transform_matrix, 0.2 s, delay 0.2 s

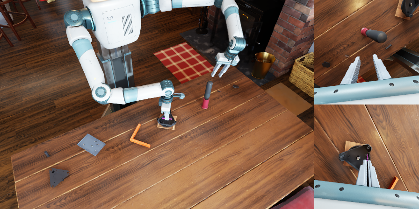R 581 55 106, 0 2 -100, 78 -62 -1, 2. L 530 454 240, -23 -15 -96, -36 -90 23, 41. Base. Camera 1318 -409 1220, -58 31 -75, 49 87 -2
right matrix: 0.620 0.785 0.001 0.581 0.785 -0.620 0.019 0.055 0.015 -0.010 -1.000 0.106; gripper: 0.002
left matrix: 0.903 -0.365 -0.226 0.530 -0.403 -0.902 -0.155 0.454 -0.147 0.231 -0.962 0.240; gripper: 0.041
base: 0.000 0.000 0.000

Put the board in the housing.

right matrix: 0.647 0.763 -0.006 0.582 0.763 -0.647 -0.001 0.051 -0.004 -0.004 -1.000 0.097; gripper: 0.003
left matrix: 0.993 0.033 -0.117 0.518 0.024 -0.996 -0.082 0.507 -0.120 0.079 -0.990 0.148; gripper: 0.035
